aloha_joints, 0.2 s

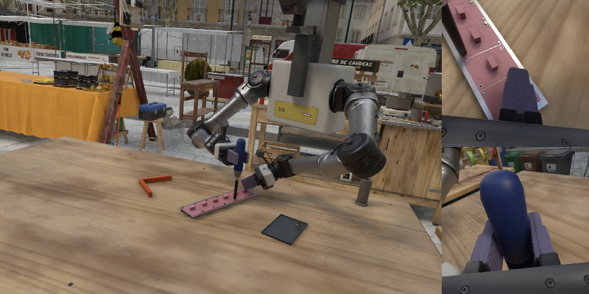R joints 37 31 -60 111 -86 15 -46, 462 43 174, 26 96 1, 96 -26 1, 31. L joints 72 29 -126 128 -19 -66 -79, 378 13 45, 67 -57 -48, -65 -76 -1, 0. Torso joints 291. Base. Camera 1240 689 501, -69 -66 -28, -71 70 9
[1.255, 0.500, -2.192, 2.242, -0.340, -1.148, -1.376, 0.00, 0.638, 0.542, -1.049, 1.944, -1.493, 0.266, -0.805, 0.33, 0.291, 0.000, 0.000, 0.000]

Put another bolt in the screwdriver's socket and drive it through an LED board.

[1.253, 0.499, -2.195, 2.238, -0.335, -1.146, -1.376, 0.00, 0.648, 0.539, -1.057, 1.940, -1.509, 0.265, -0.786, 0.00, 0.291, 0.000, 0.000, 0.000]
